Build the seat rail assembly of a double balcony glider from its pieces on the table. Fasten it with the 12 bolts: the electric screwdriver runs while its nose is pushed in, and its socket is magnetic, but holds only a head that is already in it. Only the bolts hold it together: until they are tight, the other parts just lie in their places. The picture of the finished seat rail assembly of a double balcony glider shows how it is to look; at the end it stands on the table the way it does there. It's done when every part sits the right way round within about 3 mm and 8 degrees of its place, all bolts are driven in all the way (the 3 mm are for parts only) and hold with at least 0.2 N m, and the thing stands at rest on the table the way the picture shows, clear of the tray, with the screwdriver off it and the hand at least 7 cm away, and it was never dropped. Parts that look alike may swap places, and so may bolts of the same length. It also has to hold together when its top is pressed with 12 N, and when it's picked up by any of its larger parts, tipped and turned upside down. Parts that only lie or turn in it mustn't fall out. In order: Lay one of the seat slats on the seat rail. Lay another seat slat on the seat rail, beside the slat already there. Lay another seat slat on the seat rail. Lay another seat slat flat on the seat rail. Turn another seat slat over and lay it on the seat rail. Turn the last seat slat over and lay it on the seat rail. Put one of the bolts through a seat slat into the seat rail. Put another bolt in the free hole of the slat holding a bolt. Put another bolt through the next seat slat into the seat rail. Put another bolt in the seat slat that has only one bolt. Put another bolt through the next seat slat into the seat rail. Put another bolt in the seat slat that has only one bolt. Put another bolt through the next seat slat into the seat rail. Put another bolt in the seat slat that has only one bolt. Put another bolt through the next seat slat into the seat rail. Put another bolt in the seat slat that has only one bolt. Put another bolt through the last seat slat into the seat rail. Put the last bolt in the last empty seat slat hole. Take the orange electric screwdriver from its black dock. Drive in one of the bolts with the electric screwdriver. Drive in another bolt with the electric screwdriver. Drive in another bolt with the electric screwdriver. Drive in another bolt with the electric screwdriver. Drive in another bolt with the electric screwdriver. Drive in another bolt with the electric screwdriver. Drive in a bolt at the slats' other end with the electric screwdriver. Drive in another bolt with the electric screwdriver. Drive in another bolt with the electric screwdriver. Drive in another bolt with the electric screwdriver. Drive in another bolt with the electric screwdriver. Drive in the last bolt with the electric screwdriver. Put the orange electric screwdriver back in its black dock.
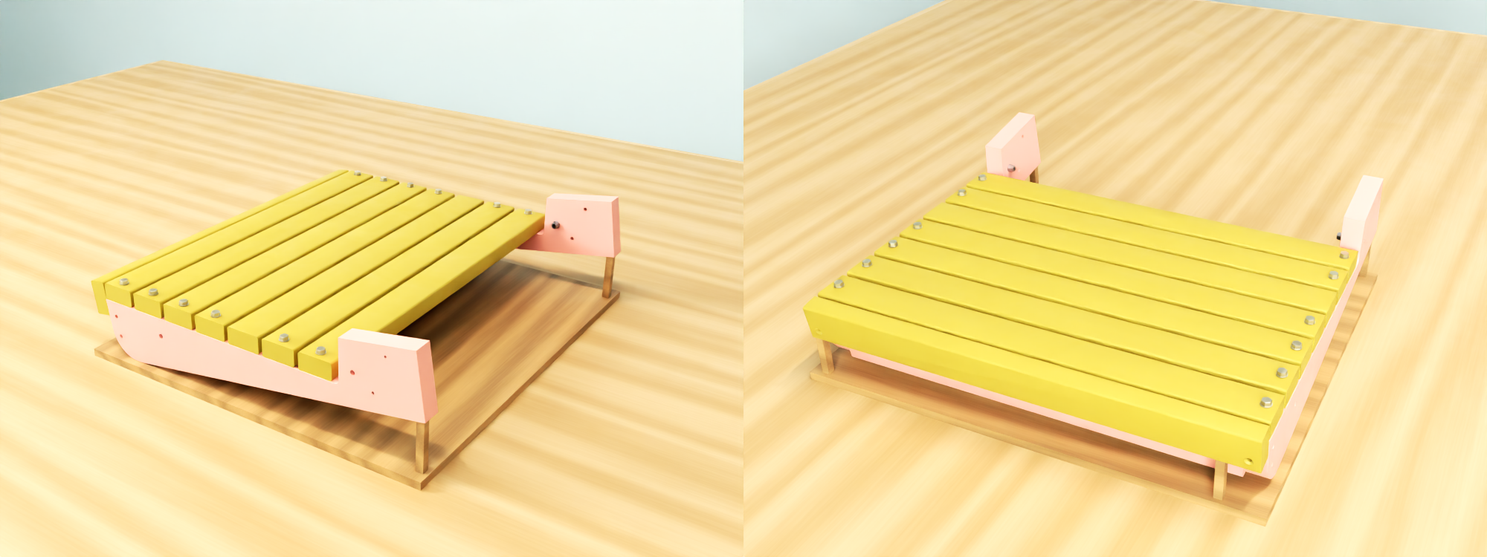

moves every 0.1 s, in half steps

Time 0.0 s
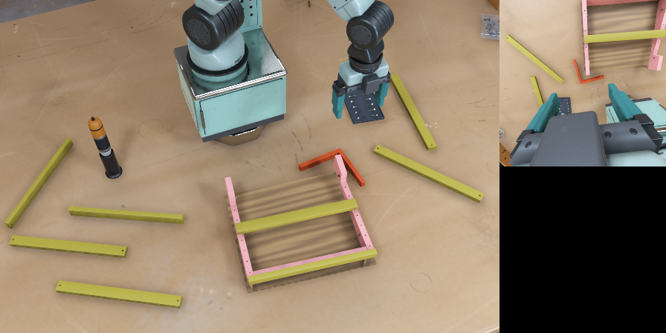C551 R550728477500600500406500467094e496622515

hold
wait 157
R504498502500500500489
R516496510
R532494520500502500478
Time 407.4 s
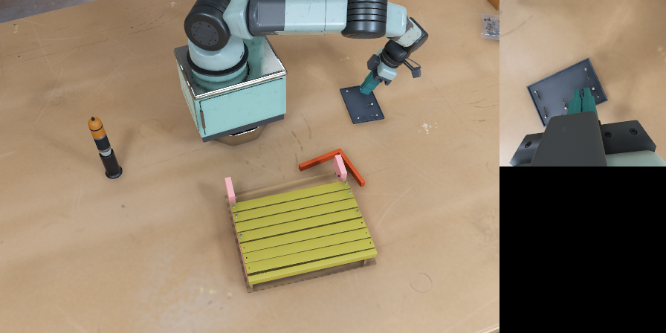C551 R572796561457590506515501599006e554691513

R498498501502576499500
R500500503502574499500
R500500503500574500500
R501500502500578500500
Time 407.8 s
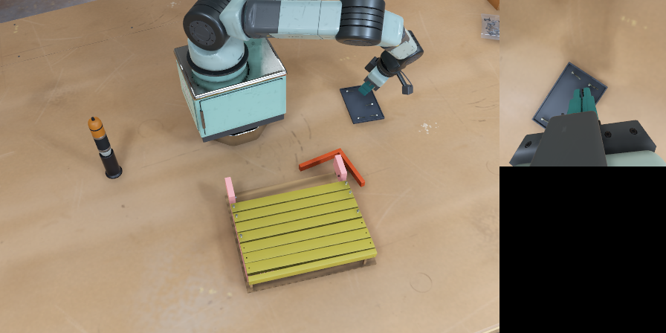C551 R572796561467590528565500576006e550686503

R504498502500576500500
R504498502501568502500
R504500502502558499500
R504502499502544499500
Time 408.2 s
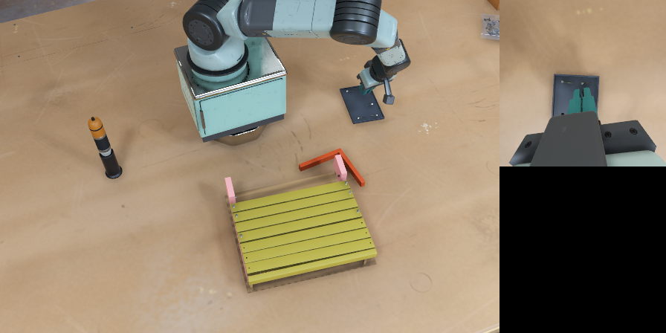C551 R573796562485590541594500535006e547680499

R503504500500526500500
R501504502500512500500
hold
hold
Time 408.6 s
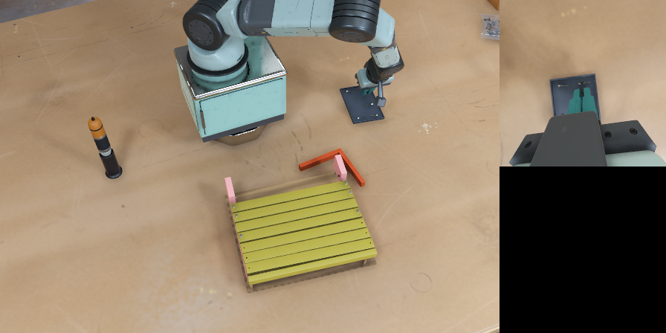C551 R573797562490590543597500522006e546679499

hold
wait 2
R500504500
R500508500
R500510500
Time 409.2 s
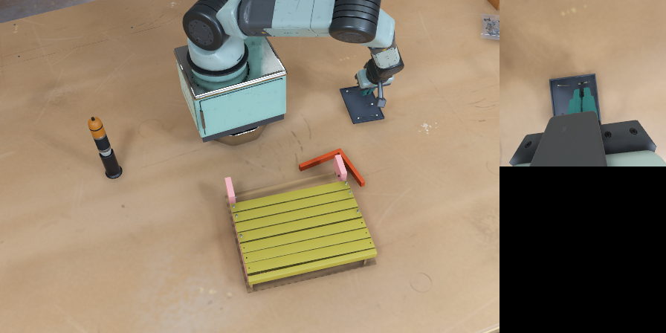C551 R573797562490590543597500523006e547680499

R500510500
R500508500
R500504500500500500506
hold
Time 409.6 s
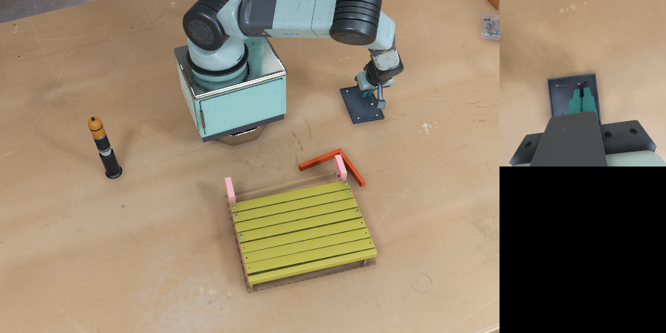C551 R573799562490590543597500523006e547681499

hold
hold
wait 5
Re498508491
hold
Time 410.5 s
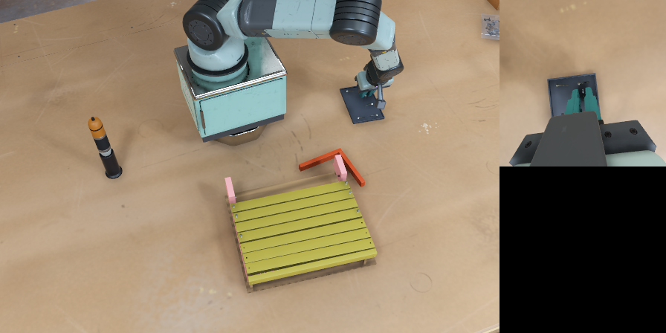C551 R573799562490590543597500523012e547682498

hold
hold
hold
R500494500
R500486500
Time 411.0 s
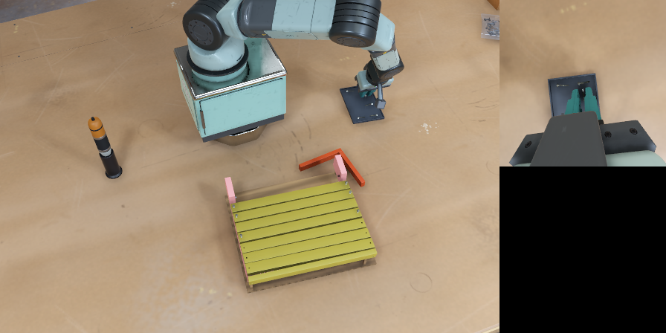C551 R573798562490590543597500523012e547682498

R498474501
R498458504
R499452506494500499500
R498458510487500497500
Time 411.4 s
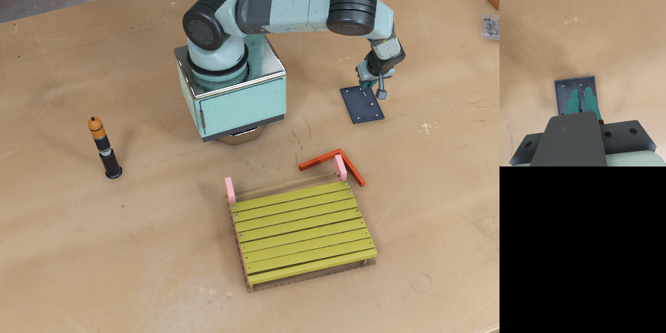C551 R573790563491591540597500523012e545675499

R494474515482500497500
R492494519479500497500
R495506519482500497500
R497510513
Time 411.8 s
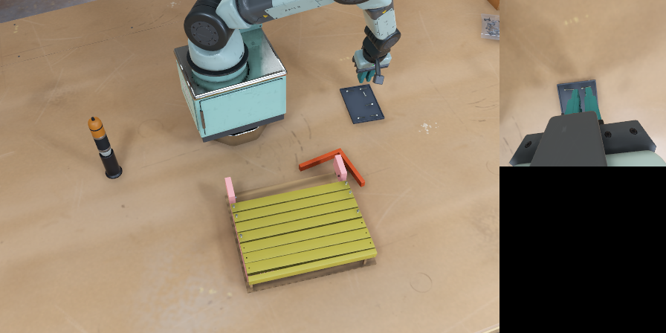C551 R572788567493596528597500523012e546665514

R501510504496500498500
hold
hold
hold
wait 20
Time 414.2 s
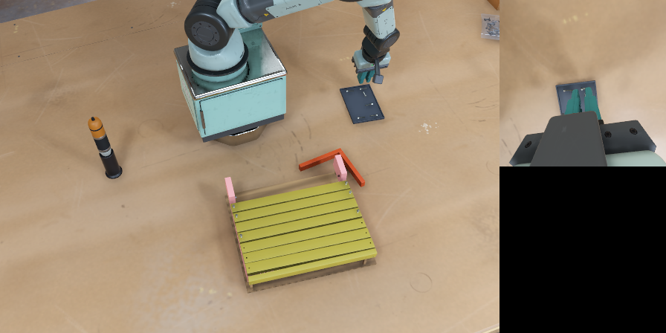C551 R572789567494596527597500523012e546665517

R499502498503500500500
R500504497510500502500
R501504494517500504500
R502506493525500505500
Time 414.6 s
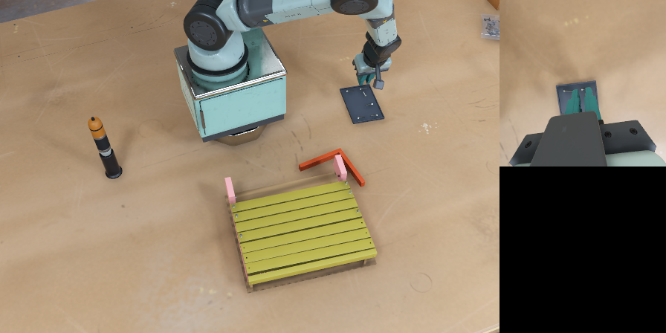C551 R572790566492593535597500523012e546669510

R502506490531502506500
R503508487533502509500
R505506491532500507500
R504506489534500506500
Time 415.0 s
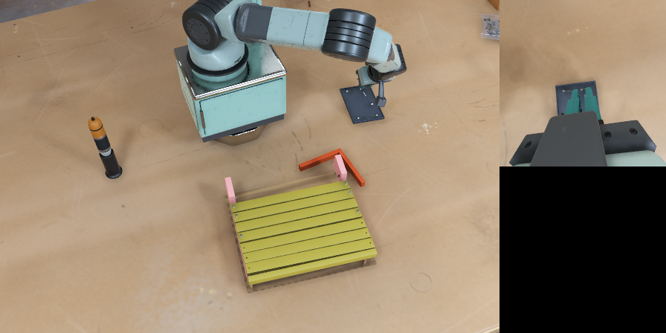C551 R573792564487582556597500522012e542685489

R502506490532500507500
R502506490529502507500
R502506490525502505500
R502510490522500505500
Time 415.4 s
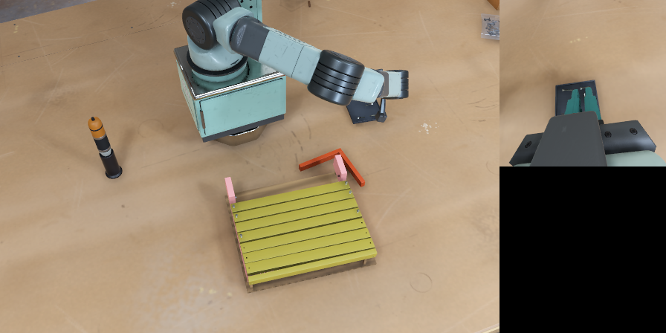C551 R573793562484568571598500521012e536702476

R502512496515500503500
R502516499
R500514500
hold
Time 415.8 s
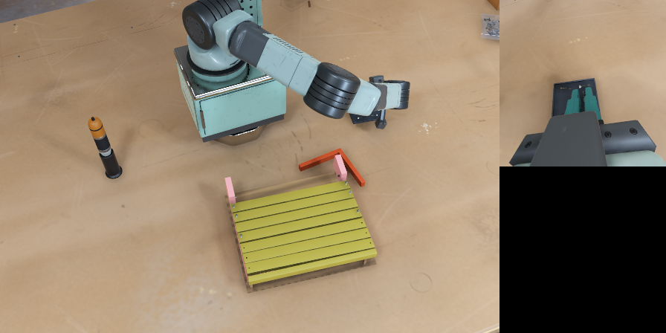C551 R573796561484564575598500521012e534709473

hold
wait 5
R500502500
R500506500
R500510500
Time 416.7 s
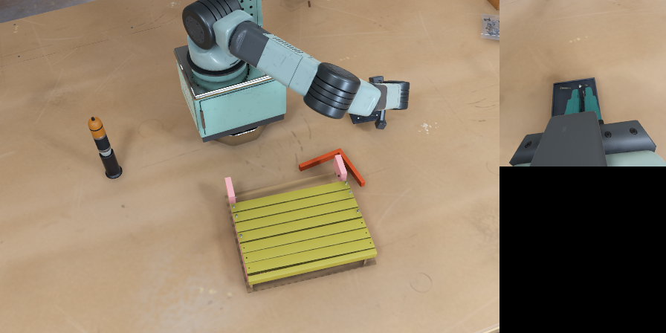C551 R573796561484564575598500521012e534710474

R500508500
R500506500
R500506500
R500506500
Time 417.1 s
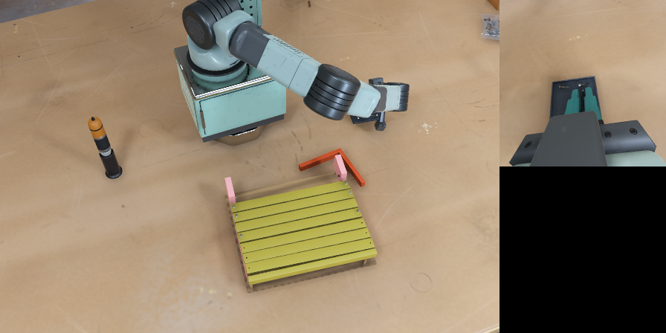C551 R573798561484564575598500521012e534711474

R500506500
R500500500
hold
hold
hold
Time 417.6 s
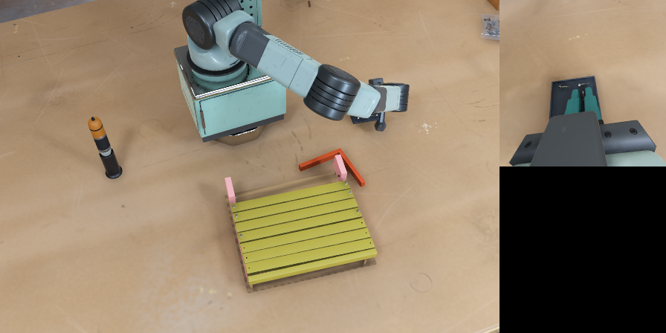C551 R573798561484564575598500521012e534711474

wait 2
R500500500500500500497
hold
R500500500500500500497
hold
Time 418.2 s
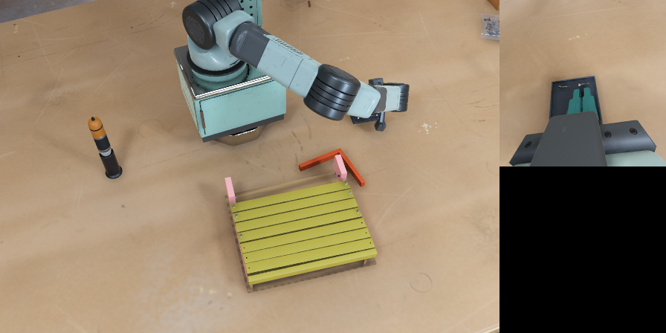C551 R573798561484564575598500521006e534711474

hold
hold
R500500500500500500497
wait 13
R500498500
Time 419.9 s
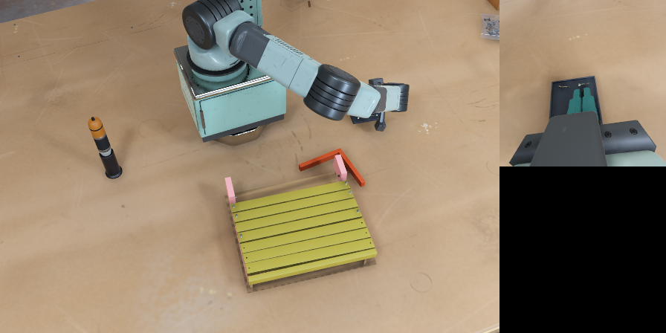C551 R573798561484564575598500521006e534711474

R497486500
R499470498
R504452486496504498500
R509442470492508499500
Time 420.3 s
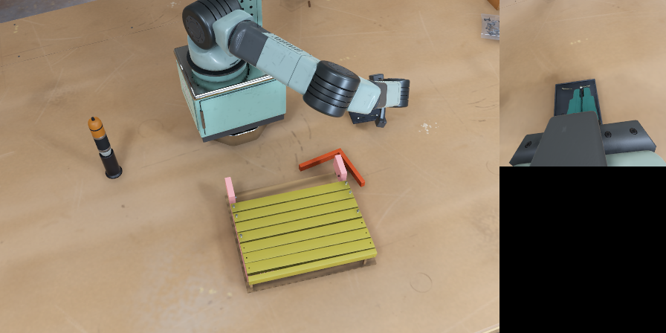C551 R573792560485565574598500520006e533706473

R510446443486514499500
R510456421482520500500
R509464404479524499500
R507472398476526499500
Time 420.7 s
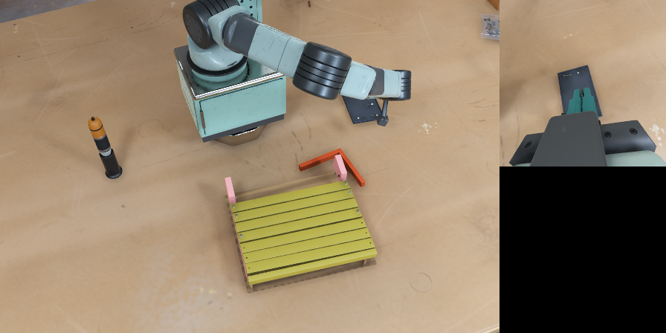C551 R576782545495574567600501507006e526688468

R503474394474526500500
R498476390474526503500
R492482390475526505500
R488488391475526505500
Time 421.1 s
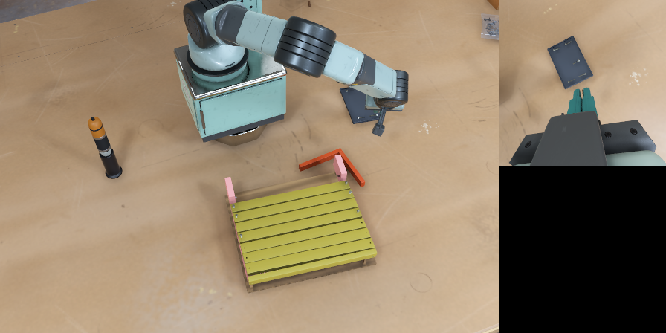C551 R576777521506586551599501487006e517672467

R483490395474526506500
R479490396475526508500
R471492399475528508500
R463494401475528510500
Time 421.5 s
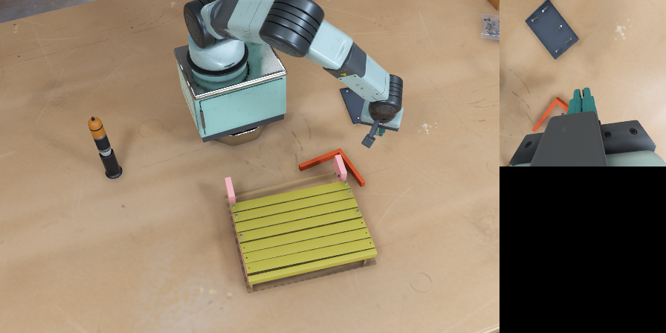C551 R571775499510594533594502467006e511660470

R458496402476526512500
R453496396476526512500
R449496397476526512500
R444496404477528513500
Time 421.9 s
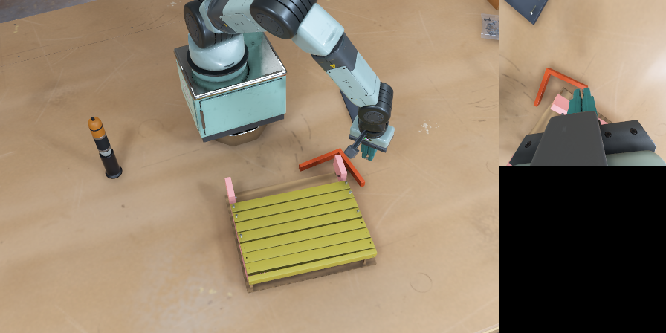C551 R561774477507599515586502448006e507652474

R441496409479528515500
R439494410480526517500
R435492411480526517500
R430494418481526518500
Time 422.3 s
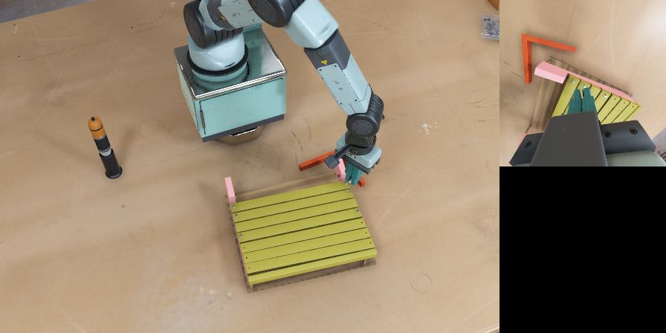C551 R548773458497600500573502432006e506648477

R428496425481526518500
R425500427482526520500
R416502432484526521500
R407504437484526521500
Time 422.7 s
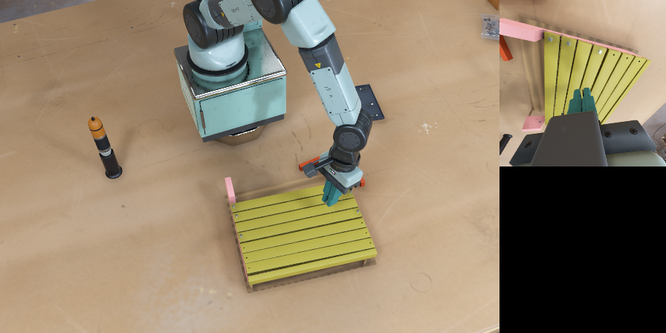C551 R532773442482598489558502419006e507648478

R402504441485528523500
R402504444487528521500
R401506449488526523500
R399508453489526525500
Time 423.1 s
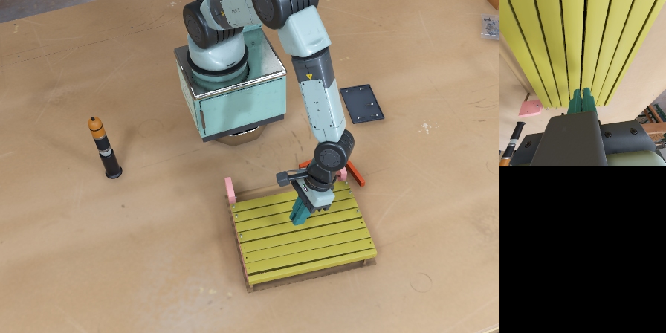C551 R511774430464592485541501409006e508651476

R406510461489524522500
R415512469492520519500
R430516478494516515500
R449518485495512512500
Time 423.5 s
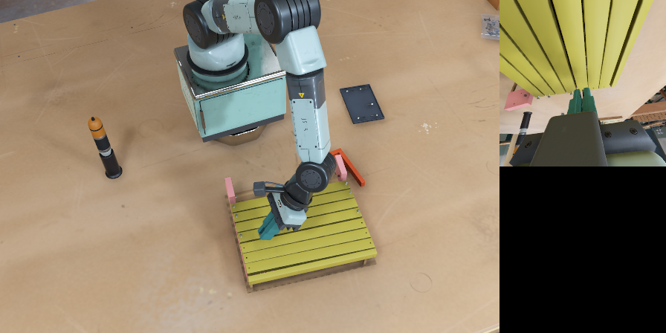C551 R493777423450585487526500403006e509657471

R467516491498508510500
R482512497499506506500
R492506499
hold
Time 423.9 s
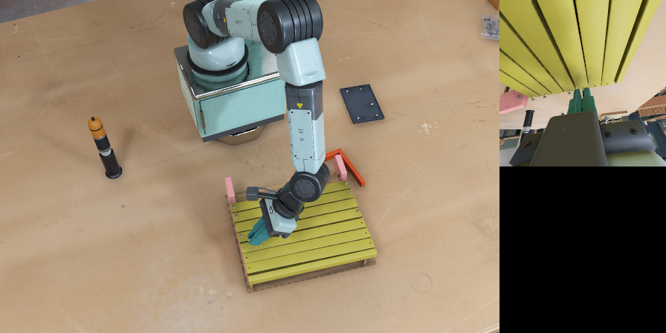C551 R488779422445583488521500402006e510661469

R500500500
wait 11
R497502500
R487506497
R480508498
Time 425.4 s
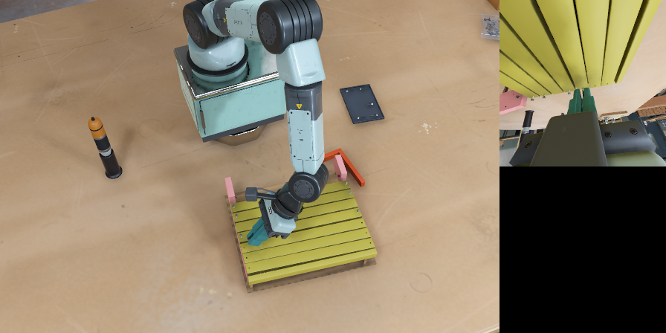C551 R487780421445583488522500402006e510661469

R483510498
R489510499
hold
R499502498
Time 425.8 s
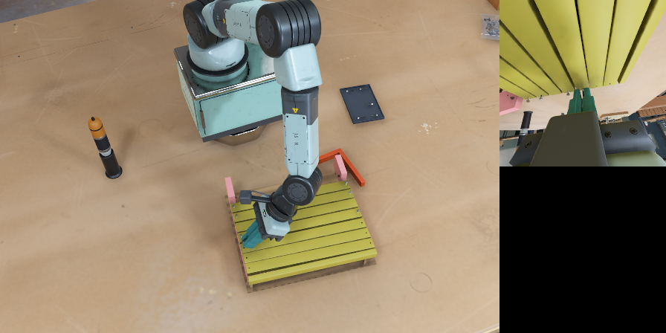C551 R484782421445583488522500402006e509662468

hold
R500500500
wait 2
R500502500
R500504500
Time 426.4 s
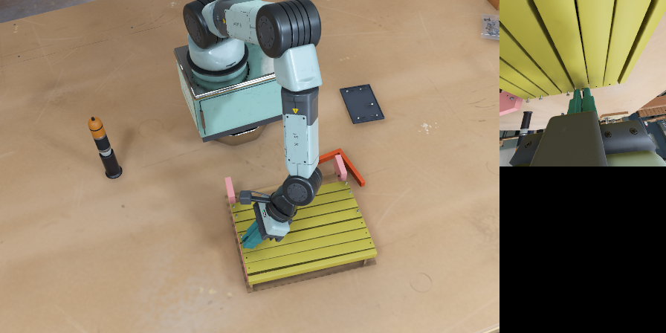C551 R484782421445583488522500402006e510662468

R500504500
R500504500
hold
R500502500
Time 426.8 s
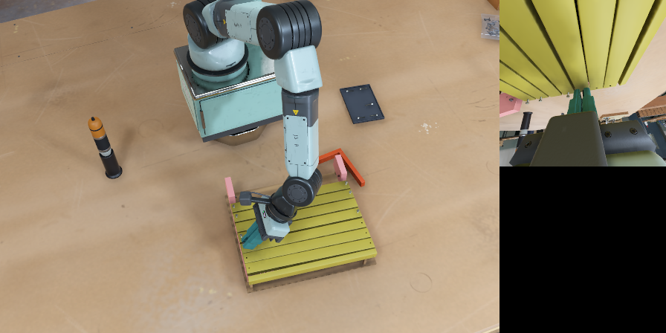C551 R484783421445583488522500402006e510663468

R500504500
R500506500
R500506500
hold
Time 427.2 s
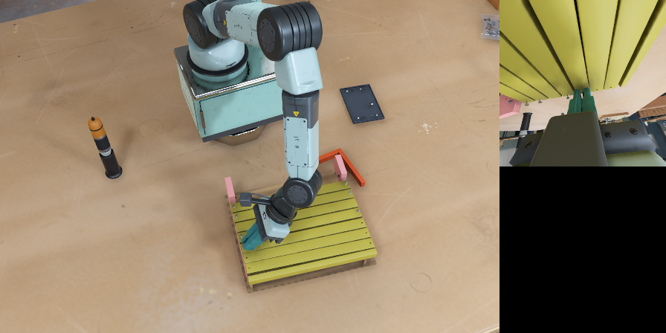C551 R484784421445583488522500402006e510664467

hold
hold
hold
R500500500500500500505
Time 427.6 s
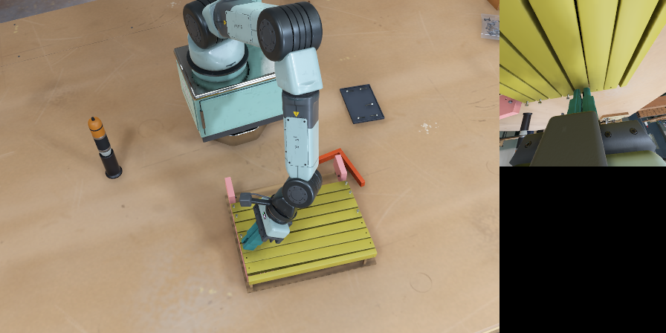C551 R484784421445583488522500402006e510664467

hold
hold
hold
hold
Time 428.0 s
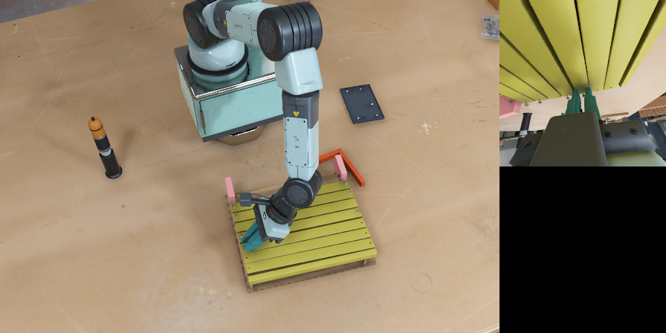C551 R484784421445583488522500402011e510664467

hold
hold
hold
hold
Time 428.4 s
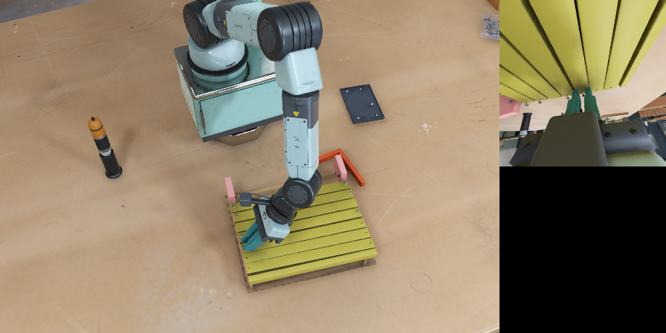C551 R484784421445583488522500402011e510664467

hold
hold
hold
hold
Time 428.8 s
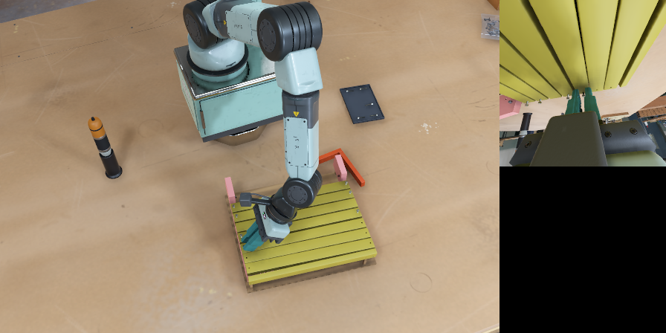C551 R484784421445583488522500402011e510664467

hold
hold
hold
hold
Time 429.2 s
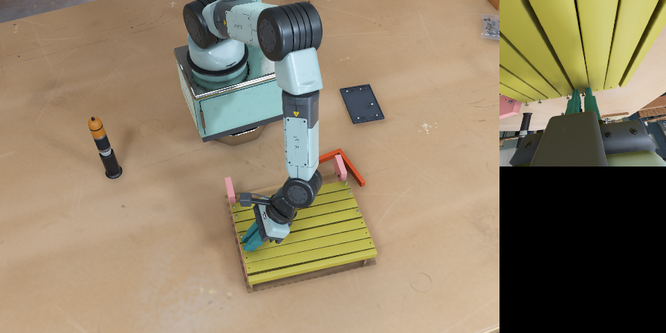C551 R484784421445583488522500402011e510664467

hold
hold
hold
hold
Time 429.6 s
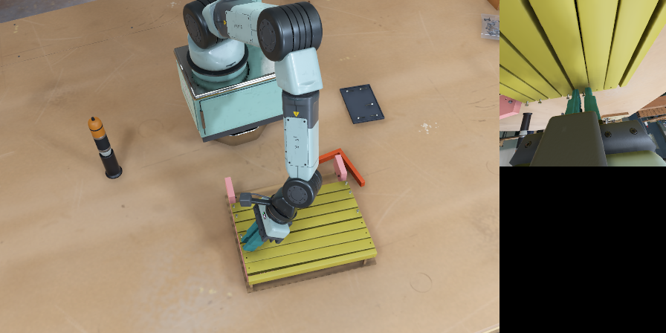C551 R484784421445583488522500402011e510664467

hold
hold
hold
hold
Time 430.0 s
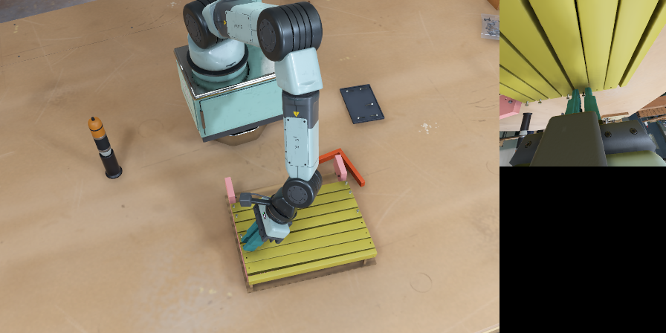C551 R484784421445583488522500402011e510664467

hold
hold
hold
hold
